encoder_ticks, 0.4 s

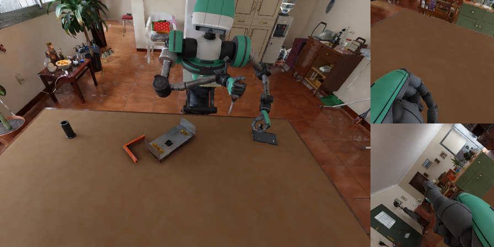R joints 69 14 -79 119 151 75 -17, 476 165 1129, 52 85 8, 84 -52 13, 0, tips 65 95 80, 21 36 68, 5 32 57, -12 29 53, -27 35 66. L joints -27 52 16 125 48 -33 67, 453 285 837, 34 -67 -66, -87 -49 5, 0, tips 18 -39 106, 19 -52 107, 7 -43 70, -10 -41 63, -21 -39 57. Torso joints 229. Base. Camera 1157 -175 1515, -74 5 -68, 1 100 7
2832,2213,1150,3398,3771,2901,1856,0,65,95,80,21,36,68,5,32,57,-12,29,53,-27,35,66,1738,2634,2226,3474,2597,1678,2810,0,18,-39,106,19,-52,107,7,-43,70,-10,-41,63,-21,-39,57,229,0,0,2048

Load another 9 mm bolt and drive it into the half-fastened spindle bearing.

2833,2220,1153,3402,3781,2884,1856,0,64,95,80,22,37,64,5,35,57,-12,31,50,-27,36,63,1743,2657,2134,3457,2767,1902,2730,0,18,-39,105,19,-51,106,7,-43,70,-10,-41,63,-21,-39,57,229,0,0,2048
